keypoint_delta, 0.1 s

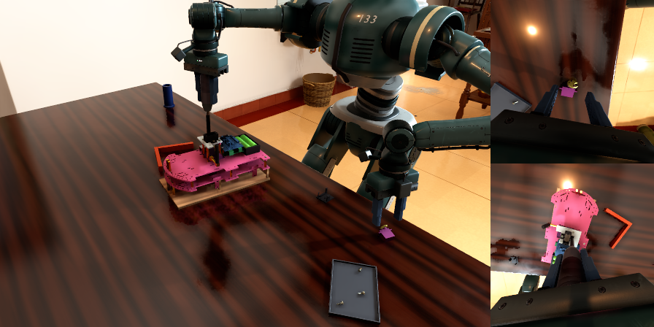R -102 378 982, 0 100 -1, -85 0 53, 31. L 343 585 727, 4 99 -11, 94 0 34, 52. Base. Camera 634, 0 51 86, 100 0 0

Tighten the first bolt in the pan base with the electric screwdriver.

R500507500474500516526500484 L500500500
